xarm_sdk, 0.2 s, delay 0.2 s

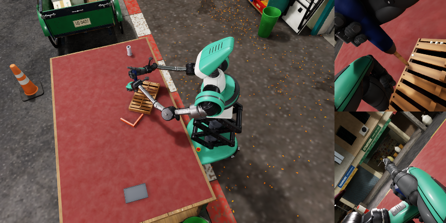R 684 -10 226, 13 99 8, 99 -14 5, 0, tips 67 94 80, 21 46 82, 5 41 79, -12 38 72, -29 44 75. L 684 -5 62, 0 0 -100, -79 61 0, 0, tips 21 -44 81, 17 -48 125, 7 -43 74, -10 -40 66, -22 -39 59. Base. Camera 129 1146 1579, 13 -55 -83, -98 -21 -2
right.set_servo_cartesian([684.5, -10.1, 226.3, 31.3, -84.4, -129.2])
right.set_gripper_position(0)
right.move_thumb(66.9, 94.4, 79.7)
right.move_index(21.4, 46.1, 82.4)
right.move_middle(4.6, 40.9, 79.1)
right.move_ring(-11.5, 37.5, 72.5)
right.move_little(-28.6, 44.0, 75.1)
left.set_servo_cartesian([684.0, -5.3, 62.3, -179.8, -0.2, -127.7])
left.set_gripper_position(0)
left.move_thumb(20.5, -44.2, 80.5)
left.move_index(17.2, -47.9, 124.6)
left.move_middle(6.7, -43.2, 74.2)
left.move_ring(-10.0, -40.0, 66.0)
left.move_little(-22.1, -39.1, 59.3)
base.move(0.0, 0.0, 0.0)

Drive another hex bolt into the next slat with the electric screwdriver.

right.set_servo_cartesian([683.4, -10.9, 223.4, 33.5, -84.6, -131.3])
right.move_thumb(64.6, 96.0, 80.0)
right.move_index(21.5, 45.8, 77.7)
right.move_middle(4.7, 42.9, 74.1)
right.move_ring(-11.5, 38.4, 69.4)
right.move_little(-28.6, 43.7, 73.7)
left.set_servo_cartesian([683.8, -5.3, 62.5, -179.8, -0.2, -127.8])
left.set_gripper_position(2)
left.move_thumb(20.5, -44.3, 80.3)
left.move_index(17.0, -48.6, 124.7)
left.move_middle(6.7, -43.2, 74.3)
left.move_ring(-10.0, -40.0, 66.1)
left.move_little(-21.6, -39.1, 59.6)
base.move(0.0, 0.1, 0.0)
